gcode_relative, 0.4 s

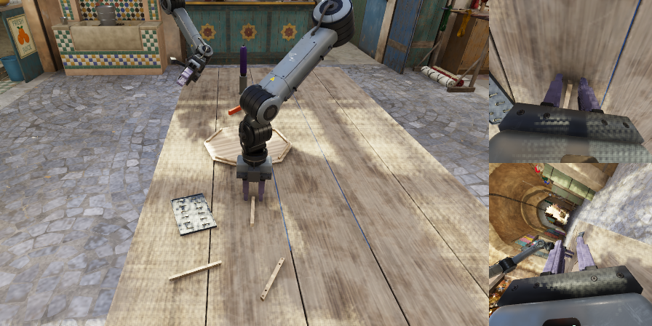R 258 -197 183, 87 50 0, 29 -50 -82, 26. L 506 343 14, 0 0 -100, -57 82 0, 32. Base. Camera 1108 771 595, -67 -51 -54, -61 79 1

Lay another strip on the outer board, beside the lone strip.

T2 G91 G1 X0.0 Y0.0 Z0.0 A0.0 B0.0 C0.0 S1.2
